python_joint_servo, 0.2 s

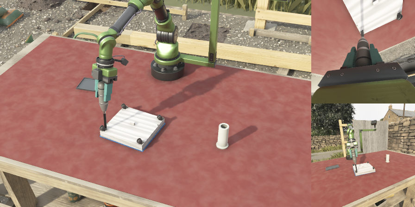R joints -1 27 -14 85 -7 62 -11, 515 -79 182, 28 -3 -96, 35 93 7, 39. Camera 1655 613 1116, -74 -31 -60, -37 93 -2
arm.servo_j([-0.024, 0.475, -0.251, 1.489, -0.124, 1.075, -0.191])
arm.gripper.move(0.039)

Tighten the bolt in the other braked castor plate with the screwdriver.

arm.servo_j([-0.033, 0.541, -0.260, 1.368, -0.184, 1.210, -0.209])
arm.gripper.move(0.029)
